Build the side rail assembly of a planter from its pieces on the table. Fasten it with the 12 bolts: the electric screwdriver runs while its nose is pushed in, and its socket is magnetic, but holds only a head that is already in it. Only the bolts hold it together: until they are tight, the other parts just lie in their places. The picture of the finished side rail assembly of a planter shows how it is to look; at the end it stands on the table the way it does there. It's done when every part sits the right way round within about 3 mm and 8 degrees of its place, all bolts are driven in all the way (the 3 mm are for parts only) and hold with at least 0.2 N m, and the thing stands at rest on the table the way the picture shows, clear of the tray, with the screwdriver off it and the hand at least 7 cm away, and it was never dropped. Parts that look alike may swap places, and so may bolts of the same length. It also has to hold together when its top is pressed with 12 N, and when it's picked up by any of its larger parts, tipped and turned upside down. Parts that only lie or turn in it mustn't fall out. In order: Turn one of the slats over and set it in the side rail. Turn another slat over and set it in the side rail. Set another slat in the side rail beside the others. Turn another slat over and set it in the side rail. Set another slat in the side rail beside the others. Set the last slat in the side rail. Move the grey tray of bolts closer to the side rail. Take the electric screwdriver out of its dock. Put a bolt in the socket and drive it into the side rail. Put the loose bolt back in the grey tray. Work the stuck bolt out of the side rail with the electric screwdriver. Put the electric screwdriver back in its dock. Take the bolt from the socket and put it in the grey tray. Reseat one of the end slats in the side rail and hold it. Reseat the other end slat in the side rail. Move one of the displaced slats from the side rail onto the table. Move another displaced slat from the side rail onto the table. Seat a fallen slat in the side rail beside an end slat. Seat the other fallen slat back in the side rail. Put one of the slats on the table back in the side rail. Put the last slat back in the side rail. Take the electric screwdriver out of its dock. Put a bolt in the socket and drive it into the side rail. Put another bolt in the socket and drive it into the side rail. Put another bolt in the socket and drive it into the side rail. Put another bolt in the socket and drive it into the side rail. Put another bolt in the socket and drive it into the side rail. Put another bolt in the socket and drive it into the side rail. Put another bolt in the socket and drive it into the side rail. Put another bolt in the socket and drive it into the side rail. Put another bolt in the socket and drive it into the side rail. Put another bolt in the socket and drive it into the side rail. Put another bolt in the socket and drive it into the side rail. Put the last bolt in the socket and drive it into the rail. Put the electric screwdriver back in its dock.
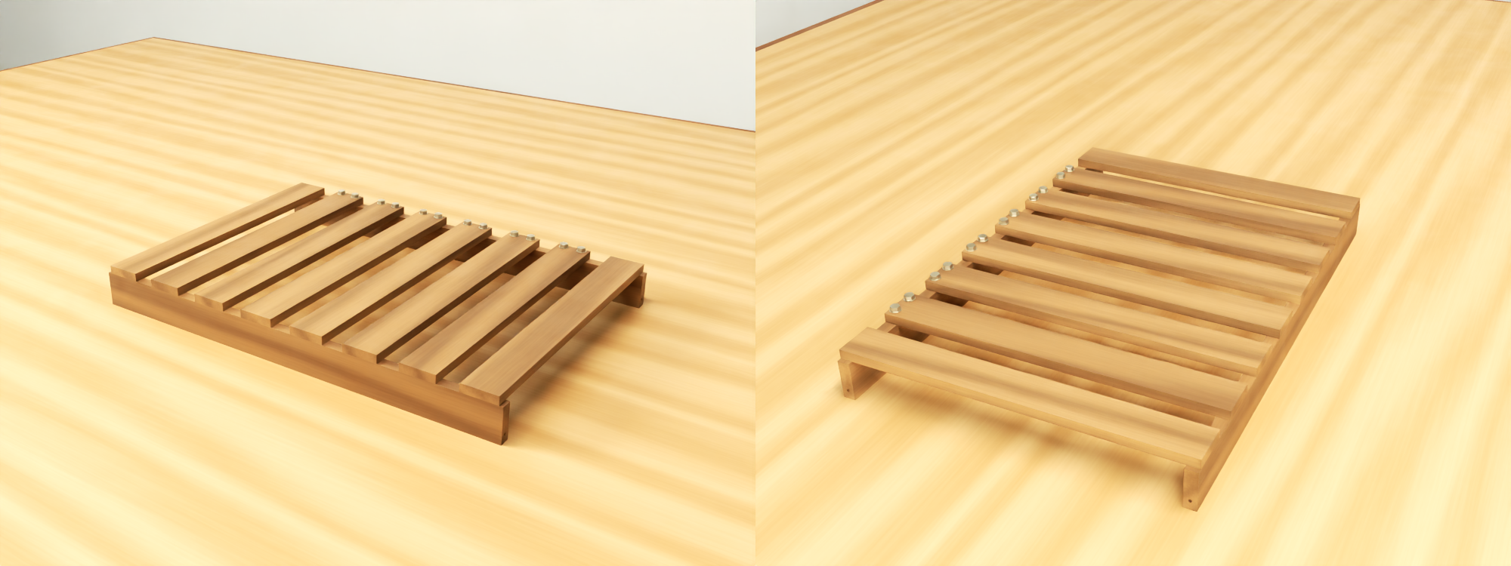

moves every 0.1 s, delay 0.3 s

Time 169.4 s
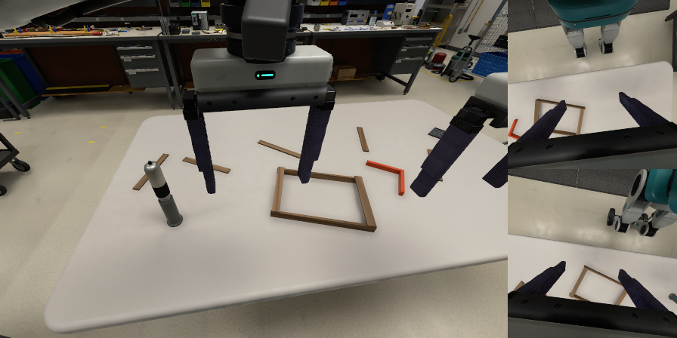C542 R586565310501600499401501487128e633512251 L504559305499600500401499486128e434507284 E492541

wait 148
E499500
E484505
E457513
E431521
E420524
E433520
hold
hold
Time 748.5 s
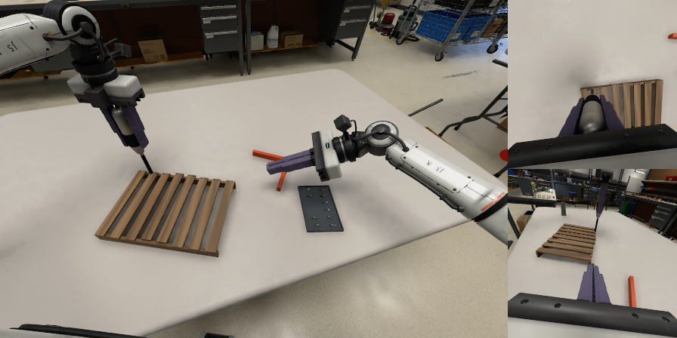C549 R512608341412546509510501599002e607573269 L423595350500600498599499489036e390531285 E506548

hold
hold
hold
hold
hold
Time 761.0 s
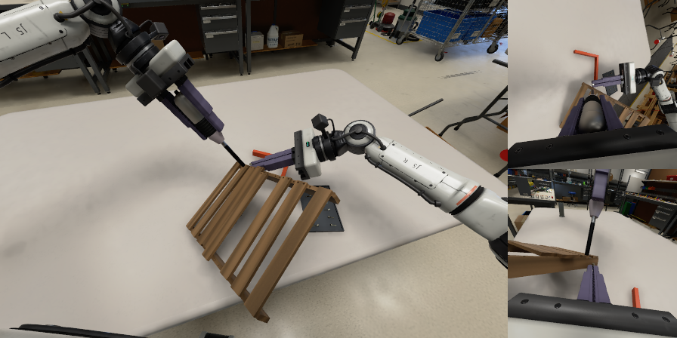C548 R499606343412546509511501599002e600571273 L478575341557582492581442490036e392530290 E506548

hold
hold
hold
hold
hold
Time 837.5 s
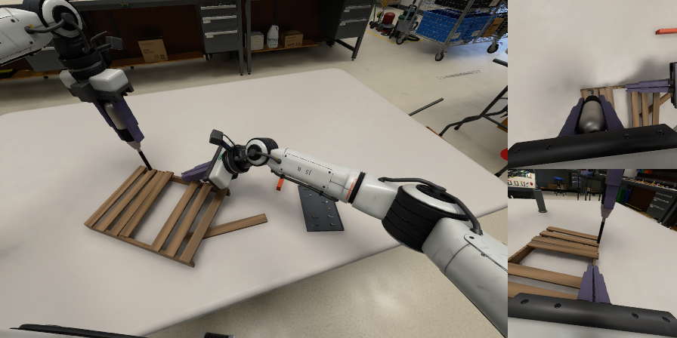C549 R452620343418554517521501598002e565572286 L420592353508600500596492474036e388531284 E506548

hold
hold
hold
hold
hold
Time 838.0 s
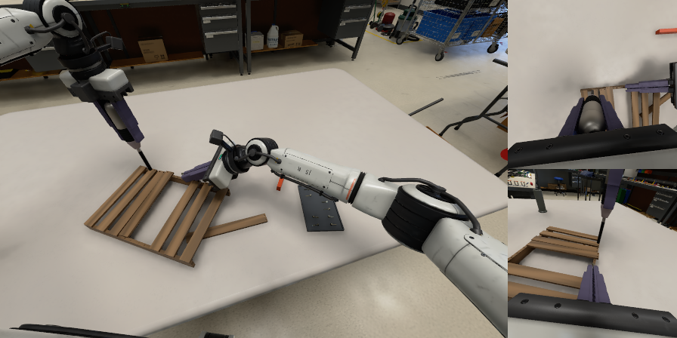C549 R452620343418554517521501598002e565572286 L420592353508600500596492474036e388531284 E506548

hold
hold
hold
hold
hold
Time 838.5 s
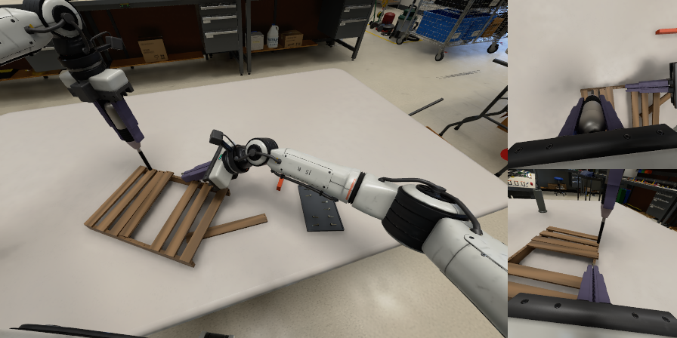C549 R452620343418554517521501598002e565572286 L420592353508600500596492474036e388531284 E506548

hold
hold
hold
hold
hold
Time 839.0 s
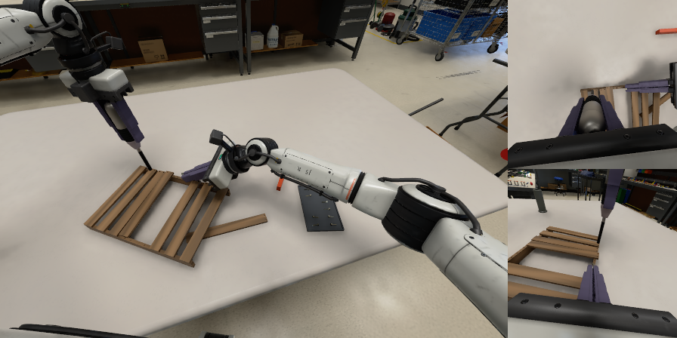C549 R452620343418554517521501598002e565572286 L420592353508600500596492474036e388531284 E506548

hold
hold
hold
hold
hold
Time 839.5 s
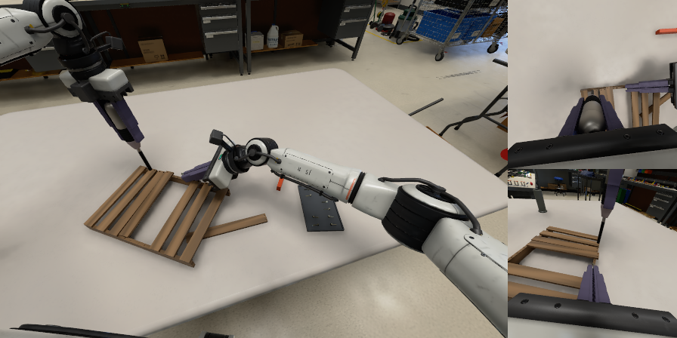C549 R452620343418554517521501598002e565572286 L420592353508600500596492474036e388531284 E506548

hold
hold
hold
hold
hold
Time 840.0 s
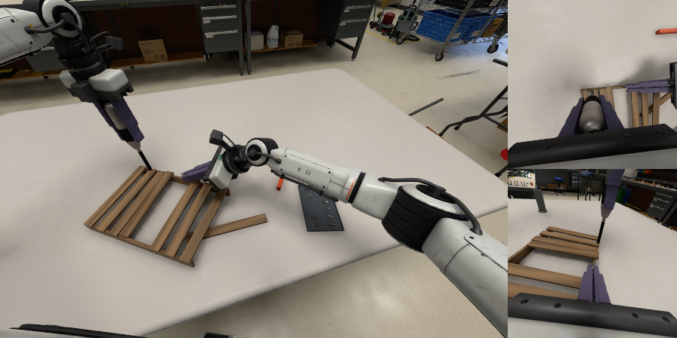C549 R452620343418554517521501598002e565572286 L420592353508600500596492474036e388531284 E506548

hold
L502501498500499494500e494499495
L504501497501499497500
L506501496502500498500
L506500496502500499500
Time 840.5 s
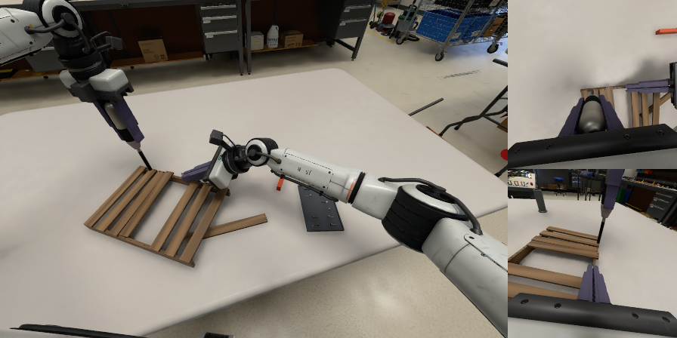C549 R452620343418554517521501598002e565572286 L420592353507600500596493474036e388531284 E506548

L504500497502504498500
L503500498501509497500
L502500498500513497500
L501499498500514496500
L501499498500510496500
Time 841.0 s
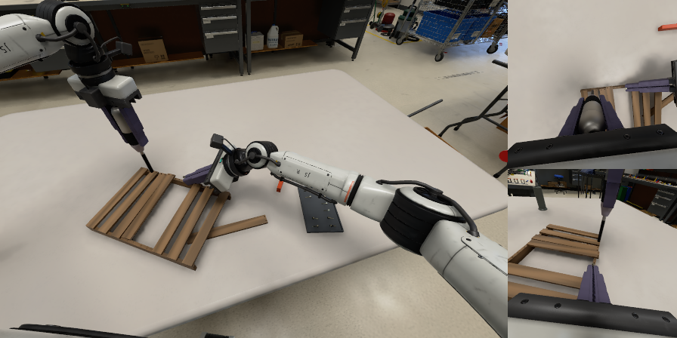C548 R451621344419555517522502598002e563572285 L421593353502600502595499469036e386529285 E506548

hold
hold
hold
hold
hold
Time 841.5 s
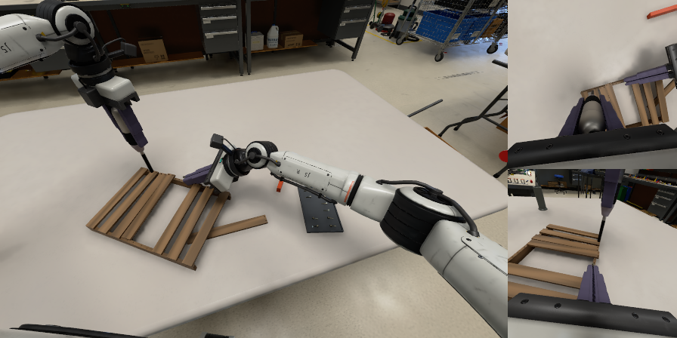C548 R451621344419555517522502598002e563571285 L421593353502600502589498455036e386530286 E506548

R502505500
hold
hold
hold
hold
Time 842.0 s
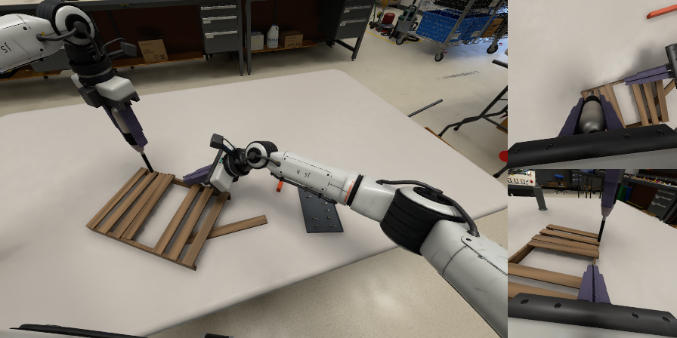C548 R451621344419555517522502598002e563572285 L421593353503600501589498454036e387530286 E506548

L501499498500499497500
L501499498501481497500
L501498498501457497500
L502498498501445497500
L502499499501442497500e498497497
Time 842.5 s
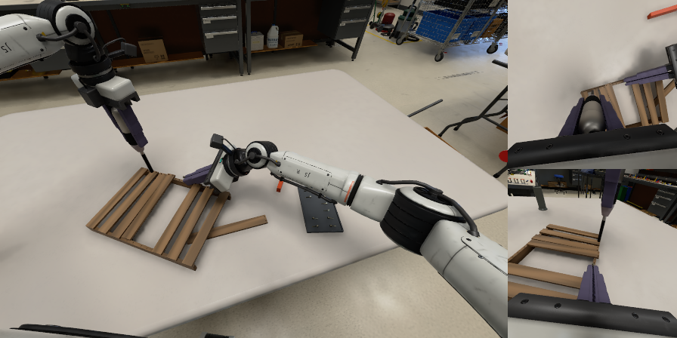C548 R451621344419555517522502598002e563571285 L421593353502600502591499458036e387530286 E506548

L503499499501442496500
L503498499502444496500
L504498499502462496500
L504498500502485496500
L504498500
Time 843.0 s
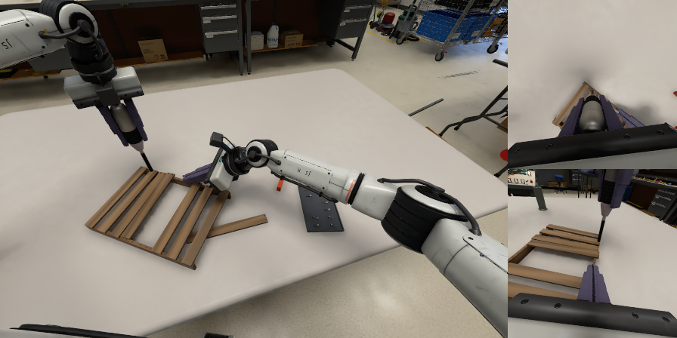C548 R451620344419556517522502598002e563571286 L421591354498600503583500556036e387528286 E506548

L503497499
hold
hold
L503497500
hold
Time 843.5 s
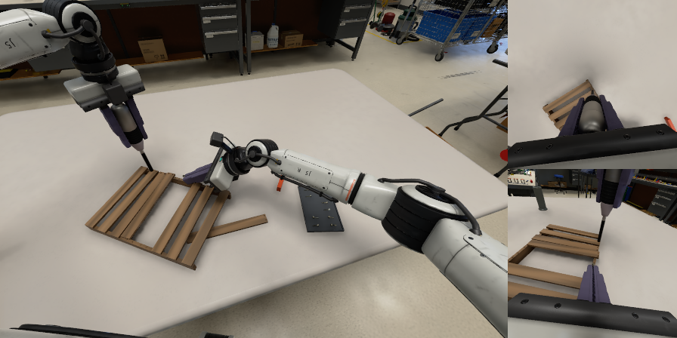C548 R451620344419556517522502598002e564571286 L422591354497600503567500574036e388527286 E506548

hold
hold
hold
hold
hold
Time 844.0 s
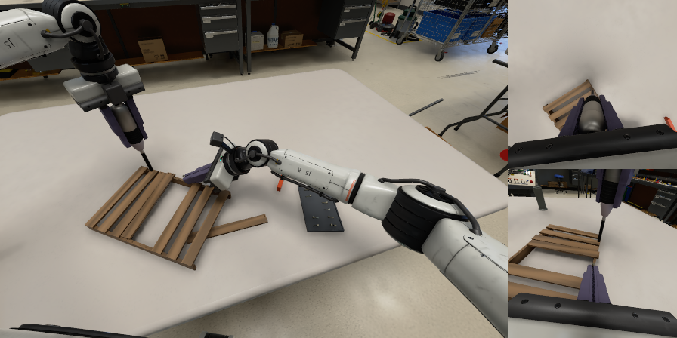C548 R451620344419555517522502598002e564571286 L422591354497600503567500574036e388527286 E506548

hold
hold
hold
hold
hold
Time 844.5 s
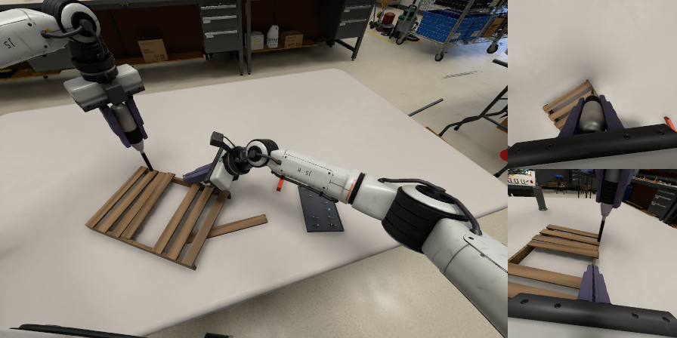C548 R451620344419555517522502598002e564571286 L422591354497600503567500574036e388527286 E506548

hold
hold
hold
hold
hold
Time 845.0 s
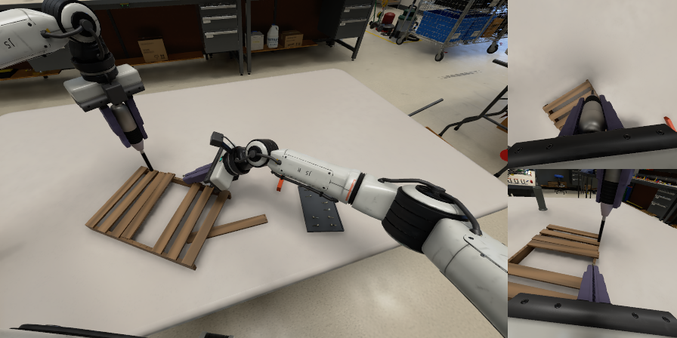C548 R451620344419555517522502598002e564571286 L422591354497600503567500574036e388527286 E506548

hold
hold
hold
hold
hold
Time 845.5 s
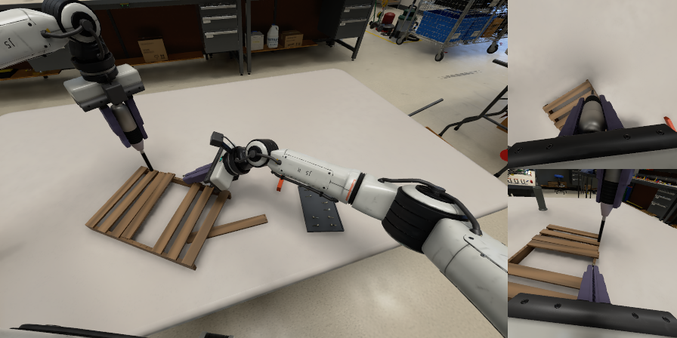C548 R451620344419555517522502598002e564571286 L422591354497600503567500574036e388527286 E506548

hold
hold
hold
hold
hold
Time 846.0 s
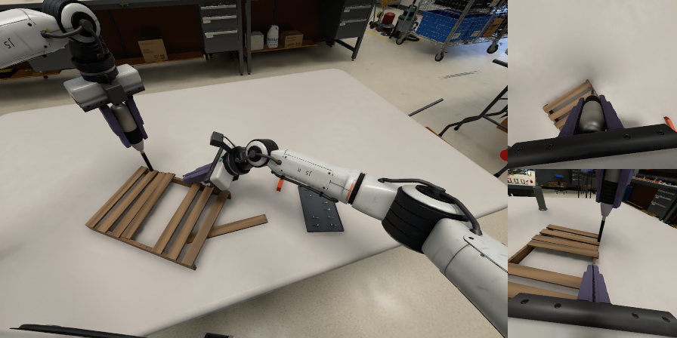C548 R451620344419555517522502598002e564571286 L422591354497600503567500574036e388527286 E506548

hold
hold
hold
hold
hold
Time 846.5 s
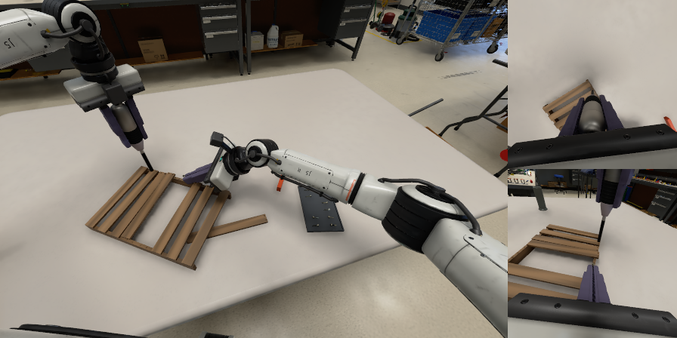C548 R451620344419556517522502598002e564571286 L422591354497600503567500574036e388527286 E506548

hold
hold
hold
hold
hold
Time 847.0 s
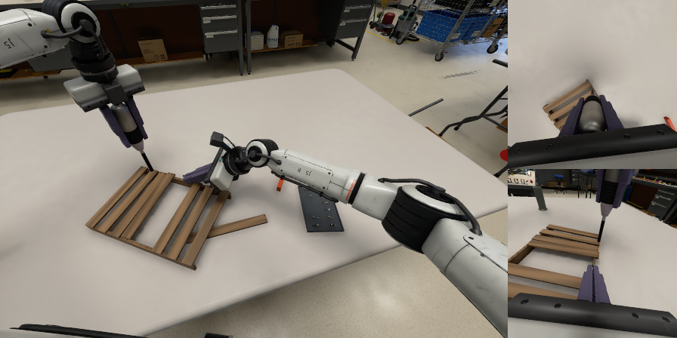C548 R451620344419555517522502598002e564571286 L422591354497600503567500574036e388527286 E506548

hold
hold
hold
hold
hold
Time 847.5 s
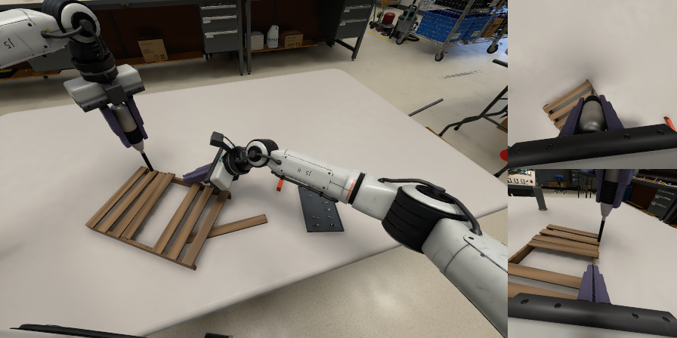C548 R451620344419556517522502598002e564571286 L422591354497600503567500574036e388527286 E506548

hold
hold
hold
hold
hold
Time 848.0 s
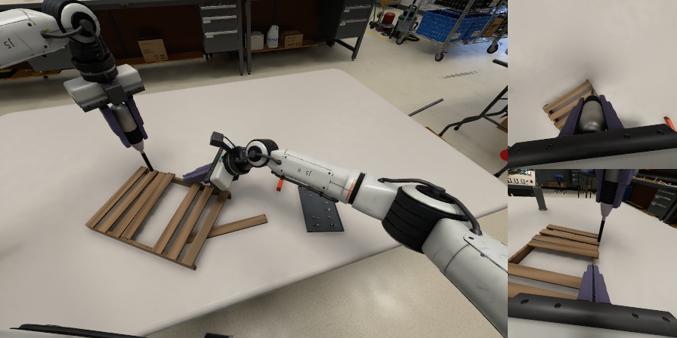C548 R451620344419556517522502598002e564571286 L422591354497600503567500574036e388527286 E506548

hold
hold
hold
hold
hold
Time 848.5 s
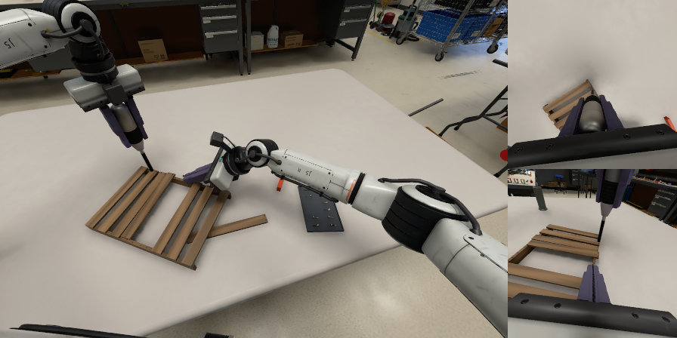C548 R451620344419556517522502598002e564571286 L422591354497600503567500574036e388527286 E506548

hold
hold
hold
hold
hold
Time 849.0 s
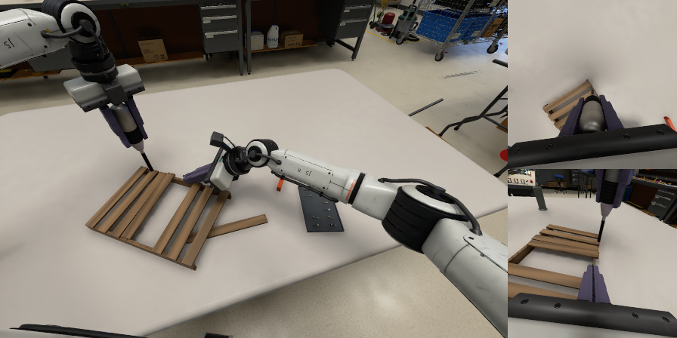C548 R451620344419556517522502598002e564571286 L422591354497600503567500574036e388527286 E506548

hold
hold
hold
hold
hold
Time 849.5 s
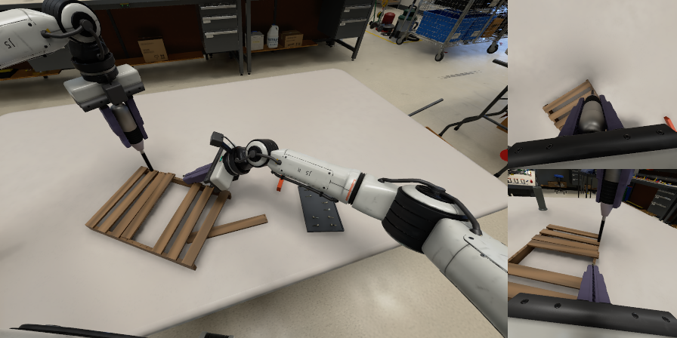C548 R451620344419556517522502598002e564571286 L422591354497600503567500574036e388527286 E506548

hold
hold
hold
hold
hold
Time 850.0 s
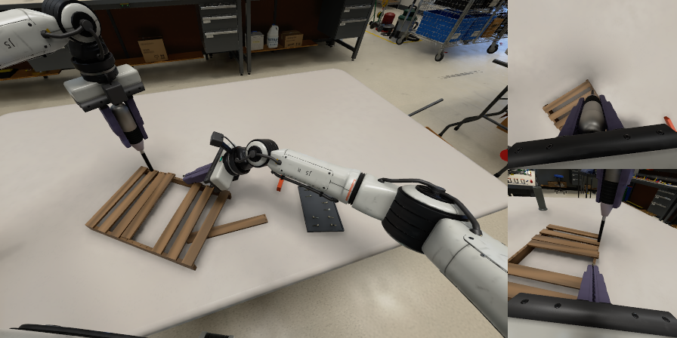C548 R451620344419556517522502598002e564571286 L422591354497600503567500574036e388527286 E506548

hold
hold
hold
hold
hold
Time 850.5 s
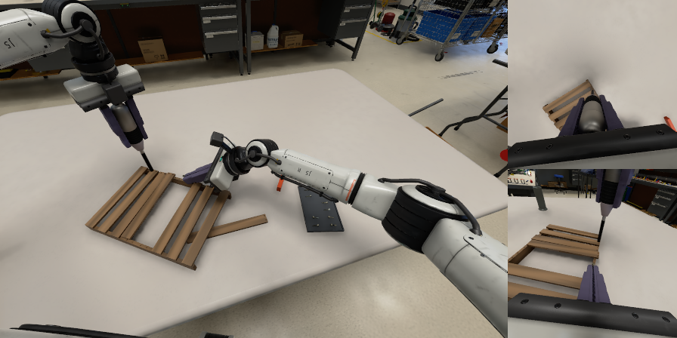C548 R451620344419555517522502598002e564571286 L422591354497600503567500574036e388527286 E506548

hold
hold
hold
hold
hold
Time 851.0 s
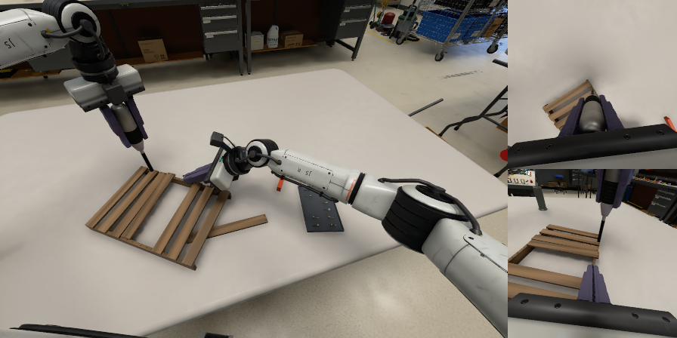C548 R451620344419555517522502598002e564571286 L422591354497600503567500574036e388527286 E506548

hold
hold
hold
hold
hold
